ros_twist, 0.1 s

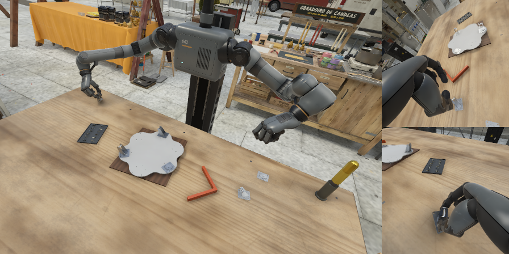R 369 -527 51, -24 50 -83, 96 26 -13, 8, tips 17 29 123, 25 64 124, 6 43 69, -13 41 61. L 437 464 244, 0 0 -100, -61 79 0, 7, tips 18 -30 107, 25 -63 109, 6 -44 75, -13 -40 66. Camera 1036 405 690, -72 -30 -63, -46 88 11

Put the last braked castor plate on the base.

right_twist: {linear: {x: -0.016, y: 0.049, z: -0.035}, angular: {x: 0.00, y: 0.00, z: 0.00}}
right_gripper: {position: 0.000}
right_thumb: {thumb_x: 0.000, thumb_y: 0.000, thumb_z: 0.000}
right_index: {index_x: 0.000, index_y: 0.000, index_z: 0.000}
right_middle: {middle_x: 0.000, middle_y: 0.000, middle_z: 0.000}
right_ring: {ring_x: 0.000, ring_y: 0.000, ring_z: 0.000}
left_twist: {linear: {x: 0.000, y: 0.000, z: 0.000}, angular: {x: 0.00, y: 0.00, z: 0.00}}
left_gripper: {position: 0.007}
left_thumb: {thumb_x: 0.000, thumb_y: 0.000, thumb_z: 0.000}
left_index: {index_x: 0.000, index_y: 0.000, index_z: 0.000}
left_middle: {middle_x: 0.000, middle_y: 0.000, middle_z: 0.000}
left_ring: {ring_x: 0.000, ring_y: 0.000, ring_z: 0.000}
